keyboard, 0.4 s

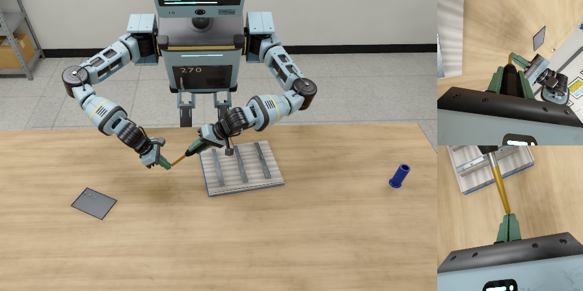R -199 1028 853, 55 84 1, 3 -1 -100, 1. L -84 931 854, -71 70 -1, -67 -68 -31, 29. Base. Camera 1871, 0 73 68, 100 0 0

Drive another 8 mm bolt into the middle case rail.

R> a1 r1 w1 j1 x1 L> d2 f2 w1 i21 q21 j1 x29
